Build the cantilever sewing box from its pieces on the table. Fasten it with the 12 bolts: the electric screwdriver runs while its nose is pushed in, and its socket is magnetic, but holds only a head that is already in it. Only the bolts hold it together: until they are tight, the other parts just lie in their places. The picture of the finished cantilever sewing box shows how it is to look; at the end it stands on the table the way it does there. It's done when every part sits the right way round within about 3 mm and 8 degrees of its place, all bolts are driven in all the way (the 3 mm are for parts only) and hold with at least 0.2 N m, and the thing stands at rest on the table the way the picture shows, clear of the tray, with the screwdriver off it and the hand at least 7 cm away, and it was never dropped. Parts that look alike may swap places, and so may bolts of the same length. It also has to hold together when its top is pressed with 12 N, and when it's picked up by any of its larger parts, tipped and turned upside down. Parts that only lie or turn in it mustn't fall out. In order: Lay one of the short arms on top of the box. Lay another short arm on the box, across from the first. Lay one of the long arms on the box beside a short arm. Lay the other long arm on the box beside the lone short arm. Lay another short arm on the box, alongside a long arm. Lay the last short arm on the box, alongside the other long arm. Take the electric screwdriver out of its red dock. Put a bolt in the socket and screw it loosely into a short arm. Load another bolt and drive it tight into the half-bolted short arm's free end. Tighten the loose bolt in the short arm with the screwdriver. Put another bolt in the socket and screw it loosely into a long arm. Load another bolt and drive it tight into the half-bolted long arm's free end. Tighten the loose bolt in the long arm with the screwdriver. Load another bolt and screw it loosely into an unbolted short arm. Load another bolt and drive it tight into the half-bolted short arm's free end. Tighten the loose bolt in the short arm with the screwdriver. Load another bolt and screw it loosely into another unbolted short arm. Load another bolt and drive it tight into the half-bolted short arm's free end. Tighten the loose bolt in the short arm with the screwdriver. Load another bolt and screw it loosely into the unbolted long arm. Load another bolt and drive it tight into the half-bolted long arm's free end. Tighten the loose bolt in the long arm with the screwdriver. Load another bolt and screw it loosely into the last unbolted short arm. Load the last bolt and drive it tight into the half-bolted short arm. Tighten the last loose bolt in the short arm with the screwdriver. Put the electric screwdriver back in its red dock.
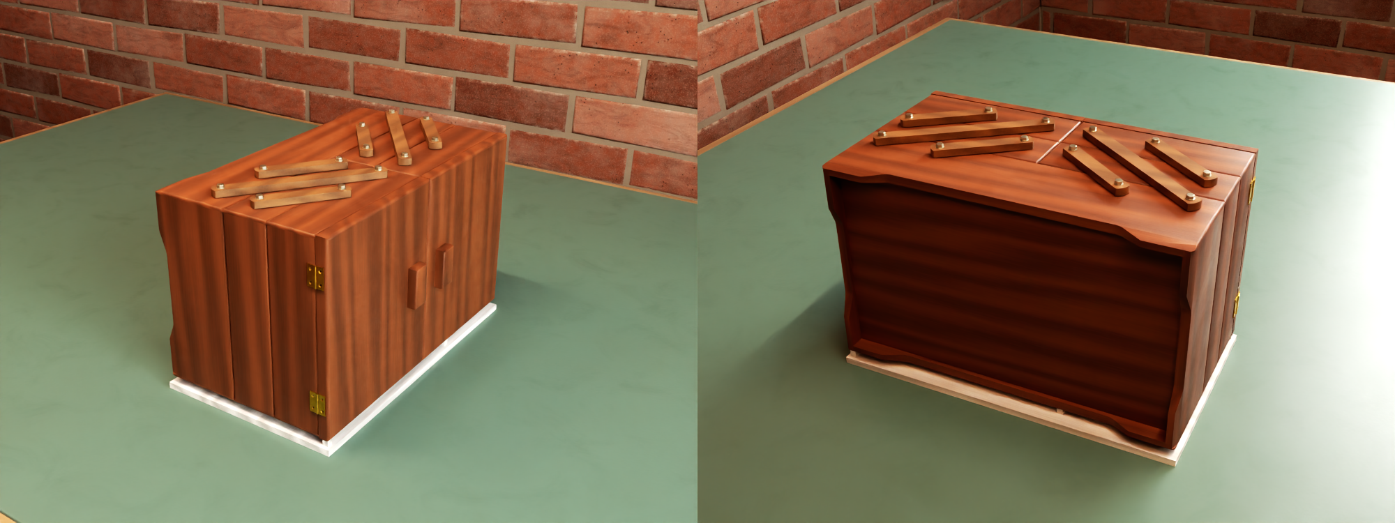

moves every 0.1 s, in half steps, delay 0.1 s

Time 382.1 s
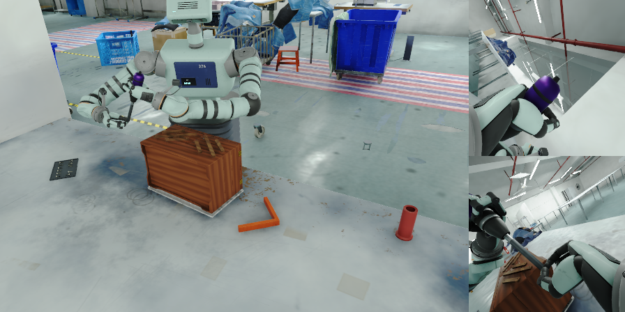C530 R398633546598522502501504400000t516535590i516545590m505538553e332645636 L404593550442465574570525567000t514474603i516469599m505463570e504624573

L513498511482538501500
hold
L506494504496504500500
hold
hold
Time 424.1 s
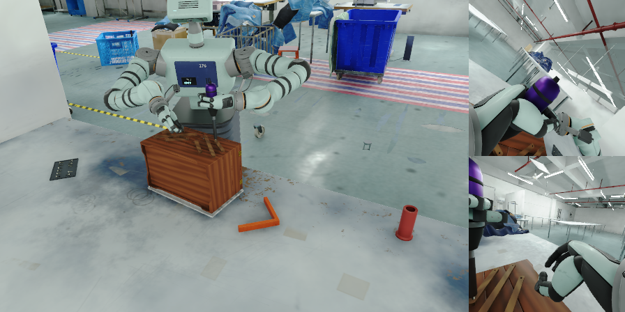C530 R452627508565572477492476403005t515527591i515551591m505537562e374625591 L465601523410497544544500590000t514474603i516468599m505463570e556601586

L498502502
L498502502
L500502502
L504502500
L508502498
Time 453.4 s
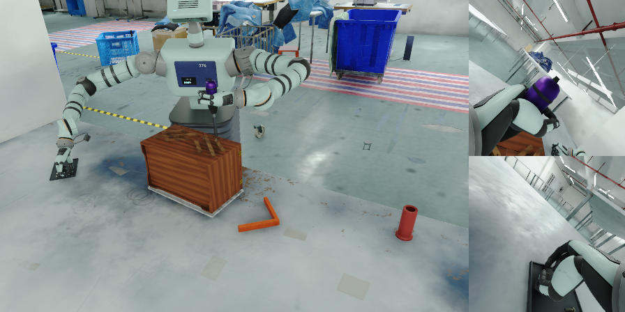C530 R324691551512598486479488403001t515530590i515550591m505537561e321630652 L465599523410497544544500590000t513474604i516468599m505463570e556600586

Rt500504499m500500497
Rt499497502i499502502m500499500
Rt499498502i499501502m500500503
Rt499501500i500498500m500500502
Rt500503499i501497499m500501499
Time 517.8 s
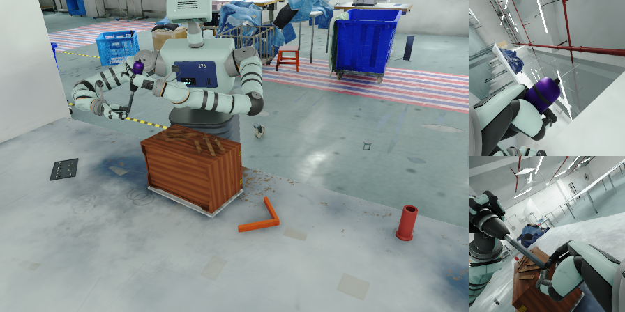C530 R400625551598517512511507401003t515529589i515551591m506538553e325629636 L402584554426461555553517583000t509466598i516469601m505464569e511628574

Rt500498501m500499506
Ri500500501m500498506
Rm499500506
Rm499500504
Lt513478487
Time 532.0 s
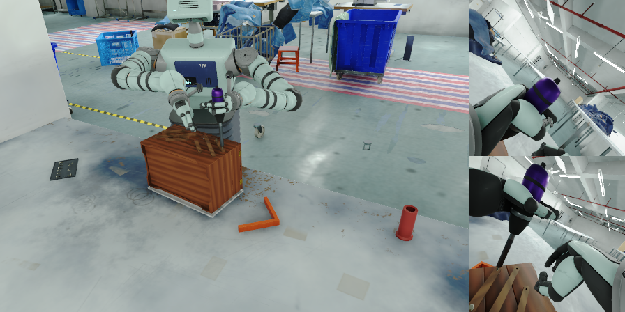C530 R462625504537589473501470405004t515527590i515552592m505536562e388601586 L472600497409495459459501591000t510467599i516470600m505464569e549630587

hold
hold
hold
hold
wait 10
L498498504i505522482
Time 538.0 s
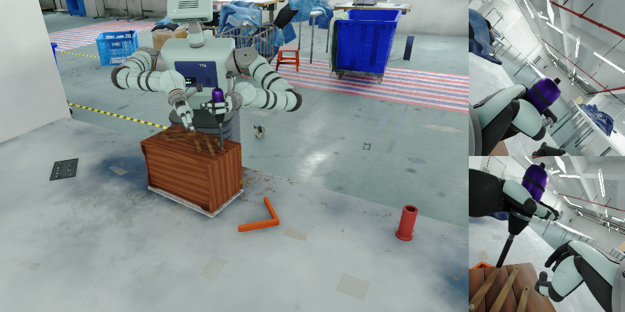C530 R462625504537589473501470405004t515527590i515552592m505536562e388601586 L472600497409495459459501591000t510467599i516470600m505464569e549630587

hold
L498494504
L498492504
L498488504
hold
hold
Li506522482
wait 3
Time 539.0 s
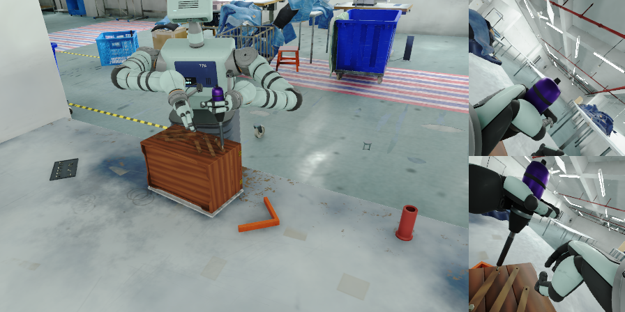C530 R462625504537589473501470405004t515527590i515552592m505536562e388601586 L472599497409495459459501591000t510467599i516470600m505464569e549630586

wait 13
L498496504
hold
L498498504i505522482
hold
L498498504
L496498504
hold
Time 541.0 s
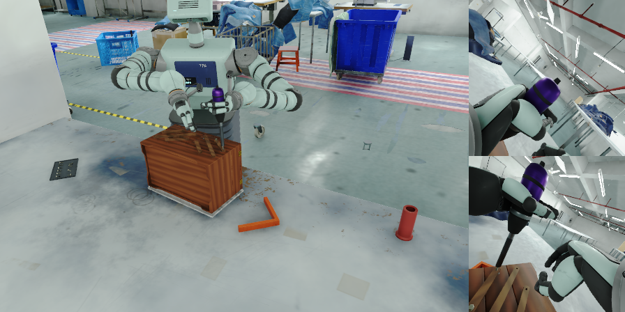C530 R462625504537589473501470405004t515527590i515552592m505536562e388601586 L472600497409495459459501591000t510467599i516470600m505464569e549630587

Li506523481
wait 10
Li506522482
hold
hold
hold
hold
hold
hold
hold
L498496504
L498498502
hold
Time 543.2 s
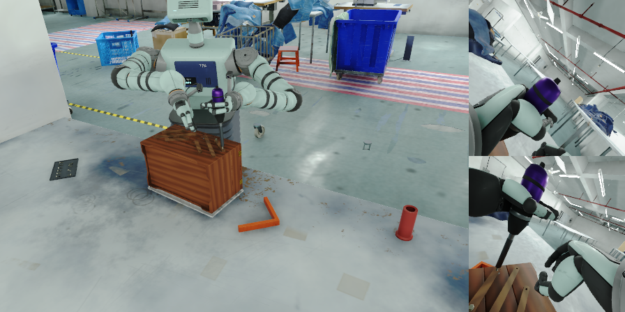C530 R462625504537589473501470405004t515527590i515552592m505536562e388601586 L472600497409495459459501591000t510467599i516470600m505464569e549631587

L498496504
hold
L498494504
hold
hold
hold
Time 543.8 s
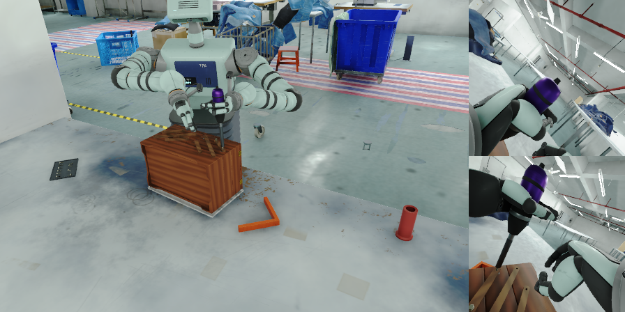C530 R462625504537589473501470405004t515527590i515552592m505536562e388601586 L472600497409495459459501591000t510467599i516470600m505464569e549631587

hold
hold
Li505522482
hold
hold
hold
hold
Li506523481
hold
hold
hold
L498496504
hold
hold
hold
hold
hold
hold
Li506522482
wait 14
L498492502
L498488502
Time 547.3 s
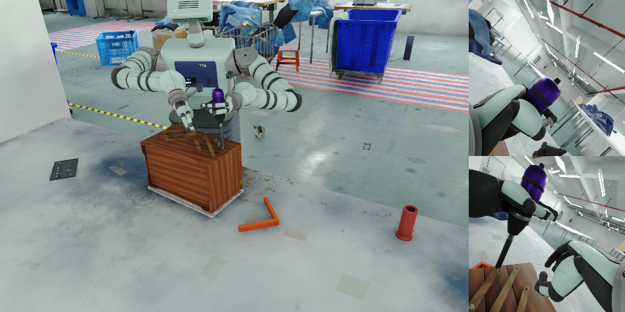C530 R462625504537589473501470405004t515527590i515552592m505536562e388601586 L472600497409495459459501591000t510467599i516470600m505464569e549630587

L498488504
Li505522482
hold
L496496504
L496498504
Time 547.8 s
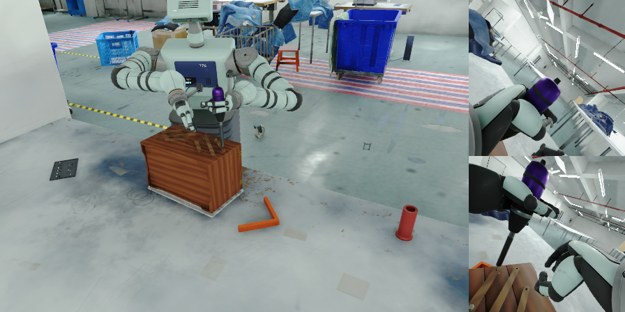C530 R462625504537589473501470405004t515527590i515552592m505536562e388601586 L472599497409495459459501591000t510467599i516470600m505464569e549630587

hold
L498498502i506523481
L498498504
L498498504
hold
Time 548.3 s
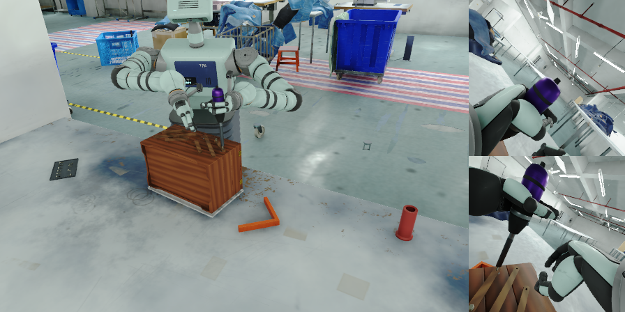C530 R462625504537589473501470405004t515527590i515552592m505536562e388601586 L472600497409495459459501591000t510467599i516470600m505464569e549630587

hold
hold
hold
hold
hold
hold
hold
Li506522482
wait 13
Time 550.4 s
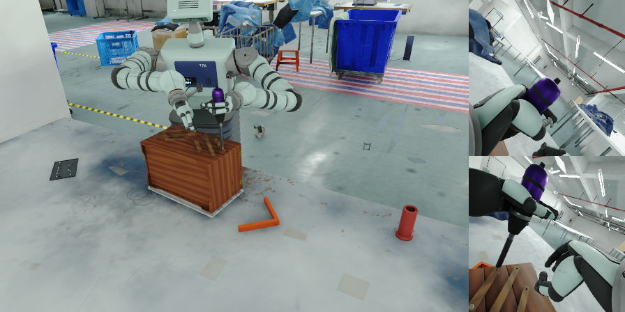C530 R462625504537589473501470405004t515527590i515552592m505536562e388601586 L472600497409495459459501591000t510467599i516470600m505464569e549630587

L496496504
hold
hold
hold
Li505522482
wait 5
L498496504i506523481
hold
hold
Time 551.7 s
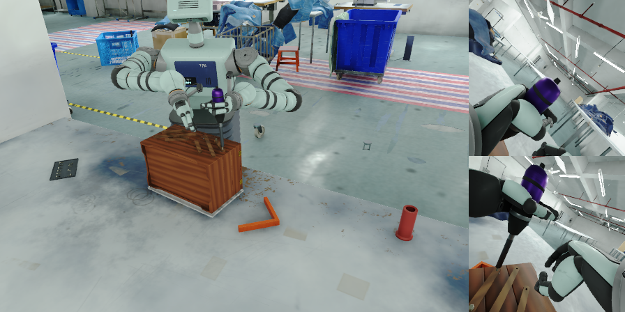C530 R462625504537589473501470405004t515527590i515552592m505536562e388601586 L472600497409495459459501591000t510467599i516470600m505464569e549631587

hold
hold
hold
hold
hold
hold
L498496504
L498498504
Li506522482
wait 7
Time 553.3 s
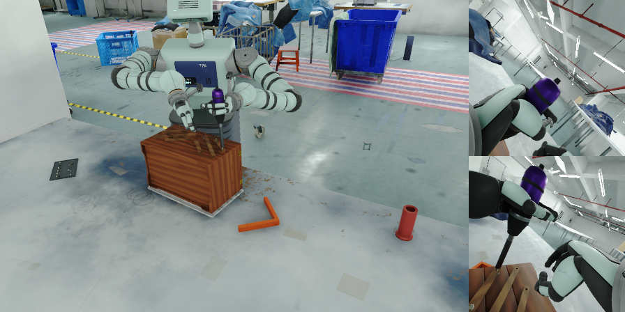C530 R462625504537589473501470405004t515527590i515552592m505536562e388601586 L472600497409495459459501591000t510467599i516470600m505464569e549631587

hold
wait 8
L496496502
L492496502i505522482
L492496504
L494496504
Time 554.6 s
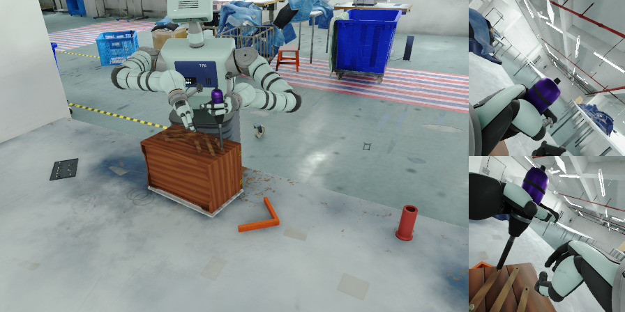C530 R462625504537589473501470405004t515527590i515552592m505536562e388601586 L471600497409495459459501591000t510467599i516470600m505464569e549631587

L496498504
L496500504
L498502504
L498502502i506523481
L500500498
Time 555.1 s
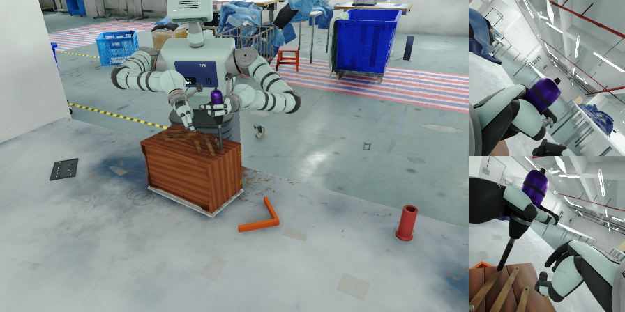C530 R462625504537589473501470405004t515527590i515552592m505536562e388601586 L471601497409495459459502591000t510467599i516470600m505464569e548632587

L502500494
L504500492
L504500494
hold
L500498502
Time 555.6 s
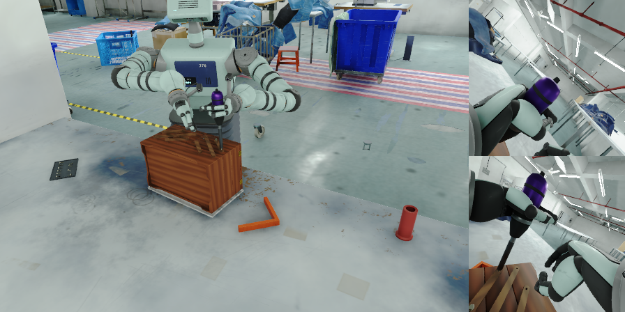C530 R462625504537589473501470405004t515527590i515552592m505536562e388601586 L472601496409496459459501591000t510467599i516470600m505464569e548631586

L497498510
L495498512
Le500502500
hold
Li506522482
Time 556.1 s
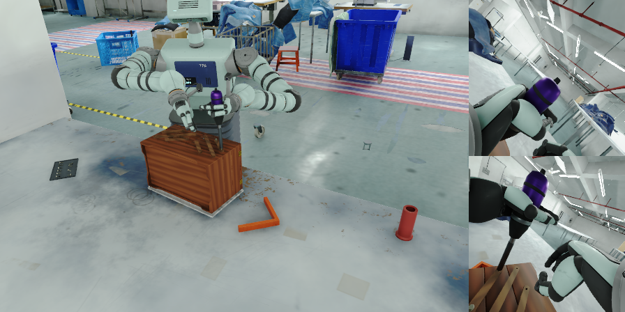C530 R462625504537589473501470405004t515527590i515552592m505536562e388601586 L471601497409495459459501591000t510467599i516470600m505464569e549631586

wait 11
Li505522482
hold
hold
hold
Li506523481
hold
hold
hold
hold
L500500500
L500500496
L502498494
L504498492500500500500
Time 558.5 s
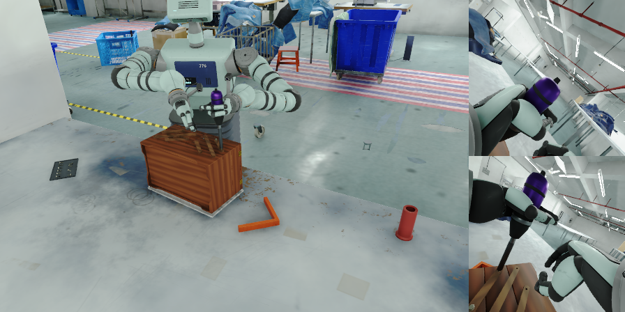C530 R462625504537589473501470405004t515527590i515552592m505536562e388601586 L471601496409495459459501591000t510467599i516470600m505464569e549631586

hold
hold
L496500508i505522482
L493498514
L495498512
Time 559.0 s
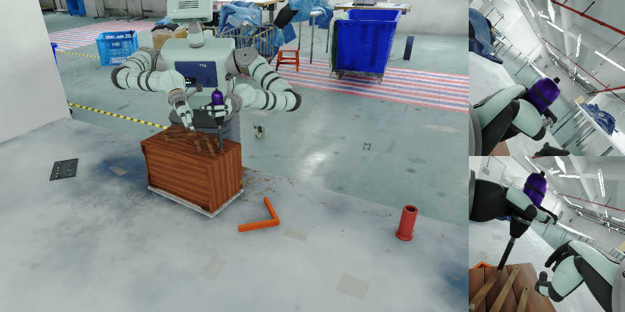C530 R462625504537589473501470405004t515527590i515552592m505536562e388601586 L471601496409496459459500591000t510467599i516470600m505464569e549631586

hold
Li506523481
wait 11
Li506522482
hold
hold
hold
hold
L498500504
L498502504
L498502502
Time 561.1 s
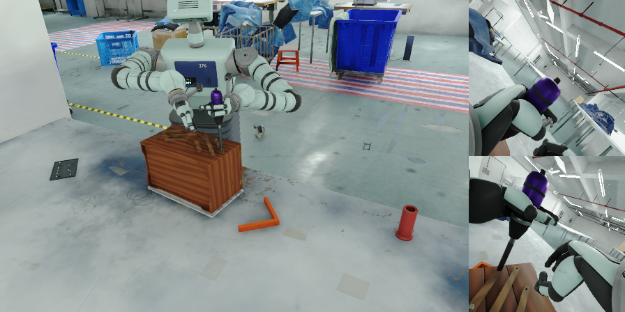C530 R462625504537589473501470405004t515527590i515552592m505536562e388601586 L471602497409496459459501591000t510467599i516470600m505464569e549631586

L498502502
L498502502
hold
Li505522482
hold
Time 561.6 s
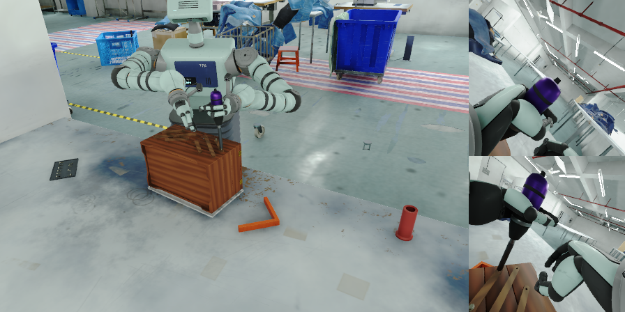C530 R462625504537589473501470405004t515527590i515552592m505536562e388601586 L471602497409496459459501591000t510467599i516470600m505464569e549631586

hold
hold
Li506523481
hold
hold
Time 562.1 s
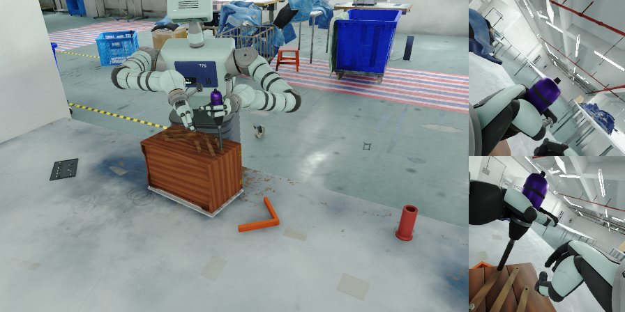C530 R462625504537589473501470405004t515527590i515552592m505536562e388601586 L471602497409496459459501591000t510467599i516470600m505464569e549631586

hold
hold
hold
hold
hold
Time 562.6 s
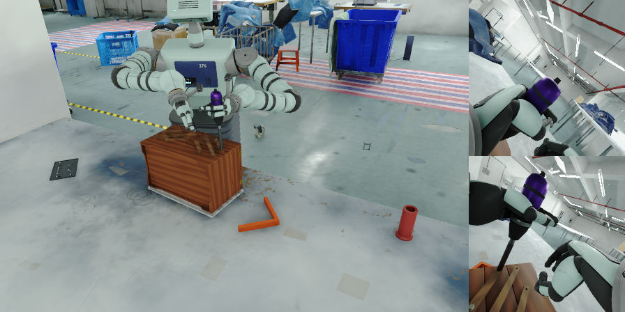C530 R462625504537589473501470405004t515527590i515552592m505536562e388601586 L471602497409496459459501591000t510467599i516470600m505464569e549632586

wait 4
Li506522482
hold
L500500504
hold
L498500502
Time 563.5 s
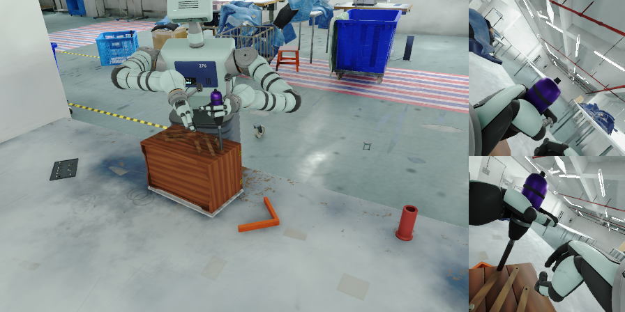C530 R462625504537589473501470405004t515527590i515552592m505536562e388601586 L471602497409496459459501591000t510467599i516470600m505464569e549632587

hold
hold
hold
hold
hold
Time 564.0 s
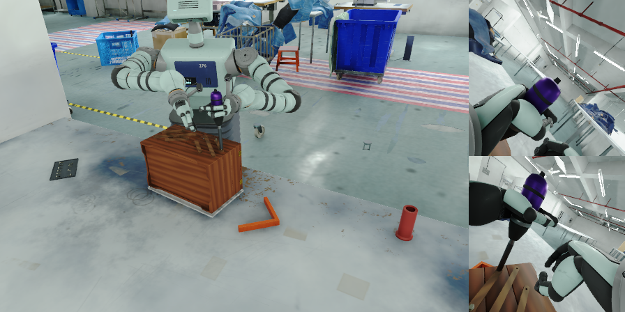C530 R462625504537589473501470405004t515527590i515552592m505536562e388601586 L471602497409496459459501591000t510467599i516470600m505464569e549632587

hold
Li505522482
hold
hold
hold
Li506523481
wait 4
L498504502
hold
L500502502
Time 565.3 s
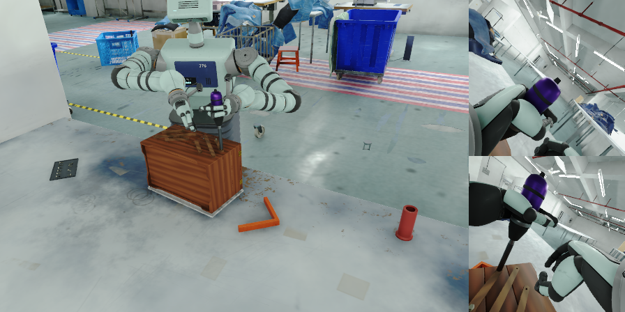C530 R462625504537589473501470405004t515527590i515552592m505536562e388601586 L471603497409496459459501591000t510467599i516470600m505464569e548632587

L500502502
hold
hold
L498504502
Li506522482
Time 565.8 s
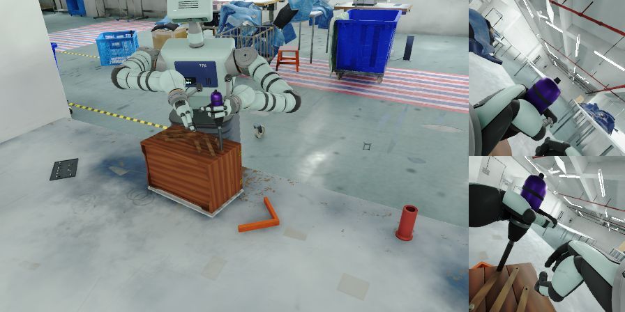C530 R462625504537589473501470405004t515527590i515552592m505536562e388601586 L471603497409496459459501591000t510467599i516470600m505464569e548632587

hold
hold
hold
L500504502
hold
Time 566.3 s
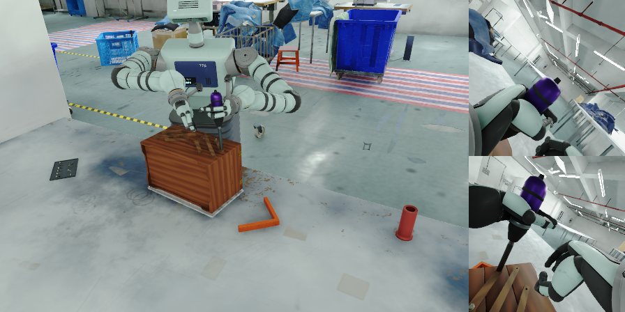C530 R462625504537589473501470405004t515527590i515552592m505536562e388601586 L471603497409496459459502591000t510467599i516470600m505464569e549632587

hold
hold
hold
hold
hold
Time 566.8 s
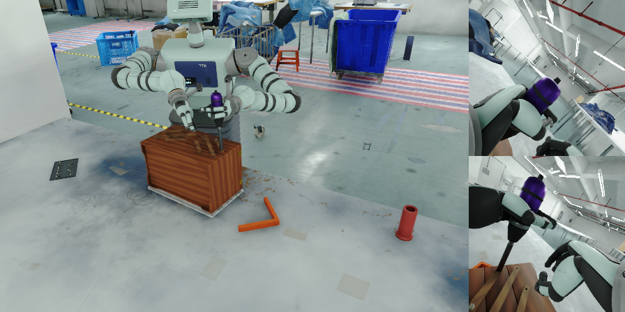C530 R462625504537589473501470405004t515527590i515552592m505536562e388601586 L471603497409496459459502591000t510467599i516470600m505464569e549632587

Li505522482
hold
L500504502
hold
Li506523481
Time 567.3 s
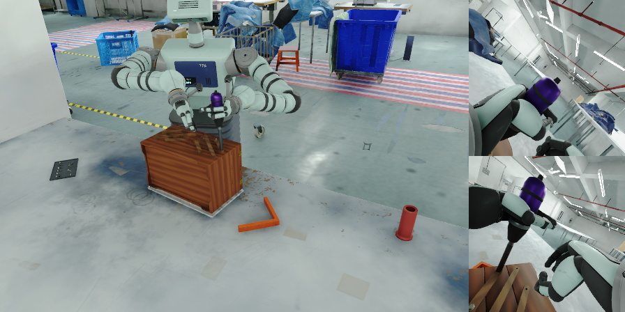C530 R462625504537589473501470405004t515527590i515552592m505536562e388601586 L471604497409496459459502591000t510467599i516470600m505464569e549633587

hold
hold
hold
hold
L498504502
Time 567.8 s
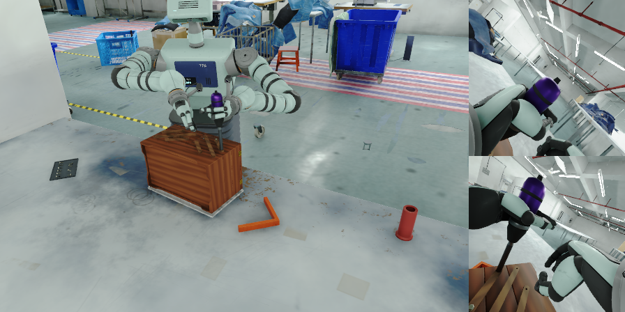C530 R462625504537589473501470405004t515527590i515552592m505536562e388601586 L471604497409496459459502591000t510467599i516470600m505464569e548633587

hold
hold
hold
hold
hold
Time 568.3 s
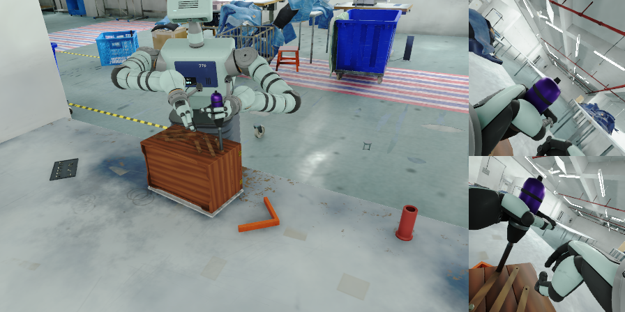C530 R462625504537589473501470405004t515527590i515552592m505536562e388601586 L471604497409496459459502591000t510467599i516470600m505464569e549633587

hold
Li506522482
Li505522482
hold
hold
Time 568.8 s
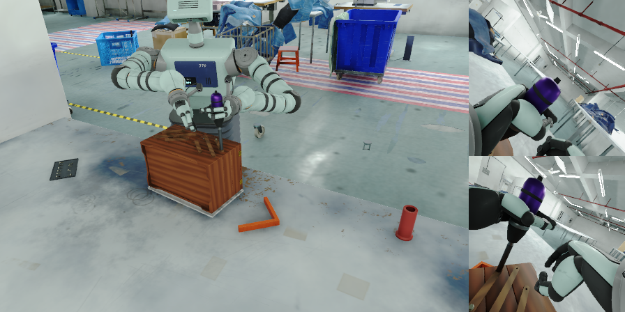C530 R462625504537589473501470405004t515527590i515552592m505536562e388601586 L471604497409496459459502591000t510467599i516470600m505464569e549633587

hold
Li506523481
hold
hold
hold
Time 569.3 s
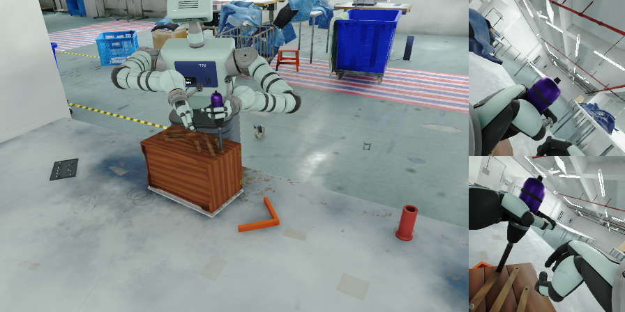C530 R462625504537589473501470405004t515527590i515552592m505536562e388601586 L471604497409496459459502591000t510467599i516470600m505464569e549633587

hold
hold
hold
hold
hold
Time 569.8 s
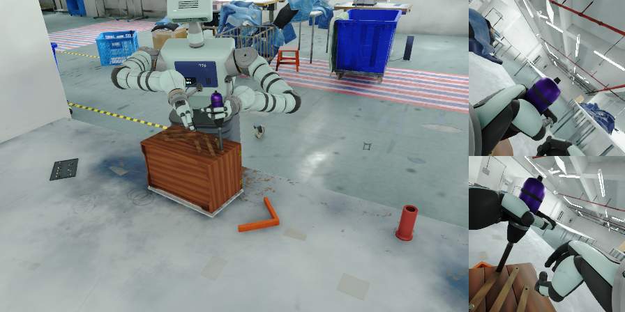C530 R462625504537589473501470405004t515527590i515552592m505536562e388601586 L471604497409496459459502591000t510467599i516470600m505464569e549633587

hold
hold
hold
Li506522482
Li505522482
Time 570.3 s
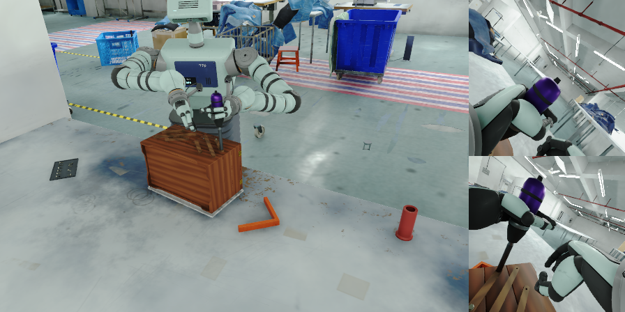C530 R462625504537589473501470405004t515527590i515552592m505536562e388601586 L471604497409496459459502591000t510467599i516470600m505464569e549633587

hold
hold
hold
Li506523481
hold
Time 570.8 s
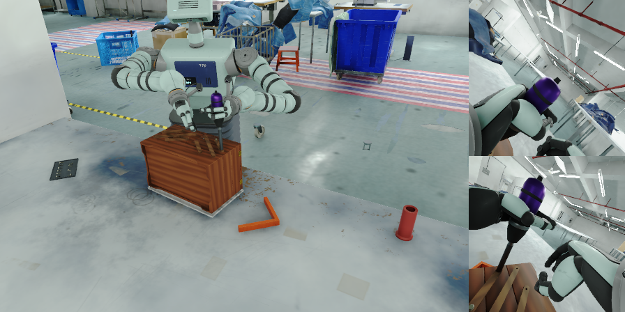C530 R462625504537589473501470405004t515527590i515552592m505536562e388601586 L471604497409496459459502591000t510467599i516470600m505464569e549633587

hold
hold
hold
hold
hold
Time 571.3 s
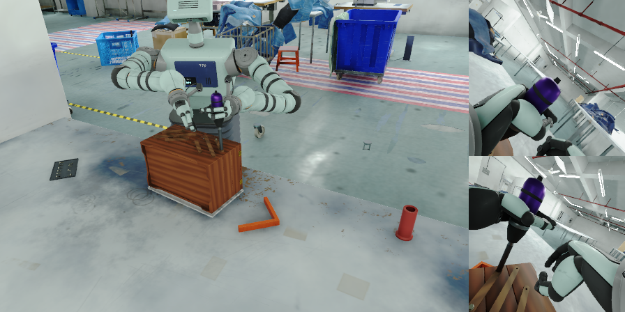C530 R462625504537589473501470405004t515527590i515552592m505536562e388601586 L471604497409496459459502591000t510467599i516470600m505464569e549633587

hold
hold
R492498506500500496500 L498498502
R485500511501500490500 L498492502
R473502514503500480500 L498484502
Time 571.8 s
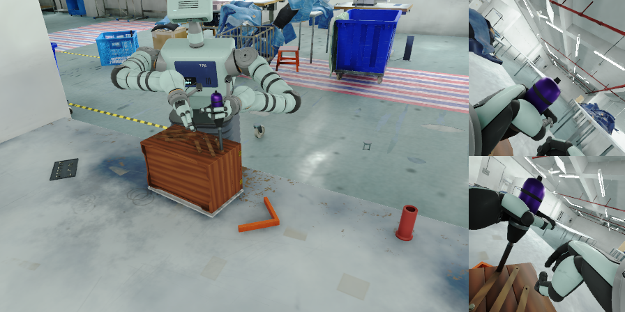C530 R461625505539588473501470405004t515527590i515552592m505536562e385602586 L471603497409496459459501591000t510467599i516470600m505464569e549632587

R463506516504500472500e444524509 L496474506
R459504520504500468500 L489462517496500496500i506522482
R461502524504500468500 L480458531493500490500i505522482e502478494
R469502520503500476500 L471466550491500488500
R479502513501500484500 L463476564491500484500e500498500
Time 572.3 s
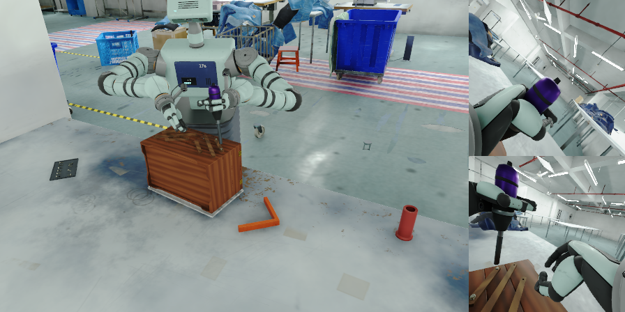C530 R453626509560576475493474404004t515527590i515552592m505536562e369609589 L468596501409498459459506591000t510467599i516470600m505464569e549629586

R488502507502500492500 L462494568491500484500
L464508566489502485500i506523481e498514504
L471520552491502486500
L480526535493500490500
L487520519498500494500
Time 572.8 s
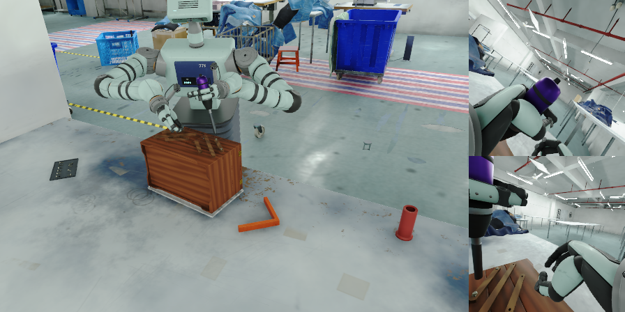C530 R451627510564573476491476403004t515527590i515552592m505536562e368610590 L459598517409506459461519590000t510467599i516470600m505464569e548634588

L492512508500502496500
hold
hold
hold
L500496504500500498500
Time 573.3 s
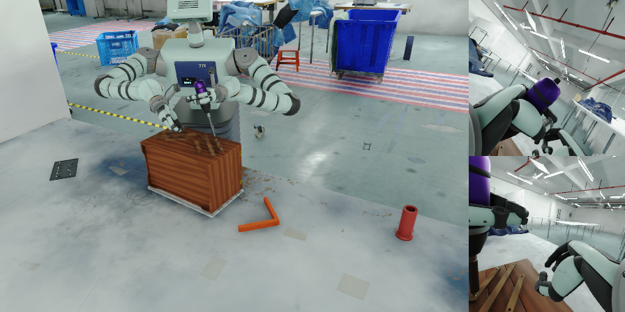C530 R451627510564573476492476403004t515527590i515552592m505536562e368610590 L458601518409508460462520590000t510467599i516470600m505464569e548635588

hold
L498496502
hold
hold
hold
R498496504 Li505522482
hold
hold
hold
Li506523481
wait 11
Li506522482
Li505522482
hold
hold
hold
Li506523481
hold
hold
hold
hold
hold
hold
hold
hold
hold
hold
L500498504
L502504502
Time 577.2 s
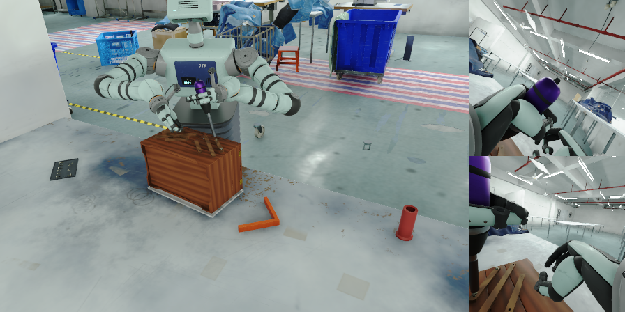C530 R451627510564573476492476403004t515527590i515552592m505536562e368610590 L458601518409508460462521590000t510467599i516470600m505464569e549636588

L504508502
L502508502i505522482
L500504502e500500500
L500502504
L500502504
